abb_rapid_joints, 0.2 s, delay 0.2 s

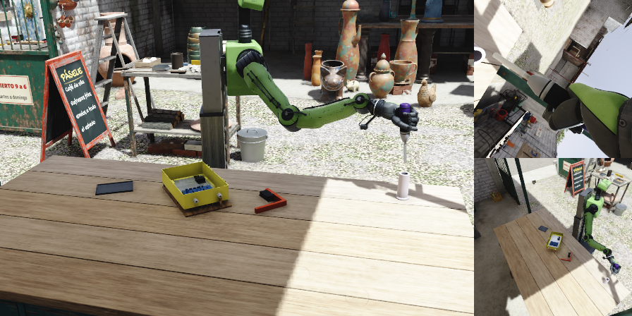R joints 36 47 69 -35 -54, 638 -672 1056, 26 -96 -9, 96 27 -8, 0, tips 35 61 105, 20 36 73, 5 36 72, -9 31 68. Torso joints 643. Base. Camera 45 -2305 1590, -2 93 -37, 100 1 -3
MoveAbsJ [36.1,47.4,69.4,-34.9,-53.9], vmax, fine, tool0;
g_MoveTo 0.0;
Set_thumb [34.8,61.5,104.5];
Set_index [19.7,35.8,73.2];
Set_middle [5.4,35.5,72.2];
Set_ring [-9.1,31.2,68.3];
Set_torso [642.7];
Set_base [0.0,0.0,0.0];

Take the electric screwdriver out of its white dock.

MoveAbsJ [36.1,47.3,69.7,-35.4,-53.7], vmax, fine, tool0;
Set_thumb [33.1,74.3,96.2];
Set_index [20.0,42.2,52.0];
Set_middle [5.9,41.3,51.2];
Set_ring [-9.1,39.8,46.7];
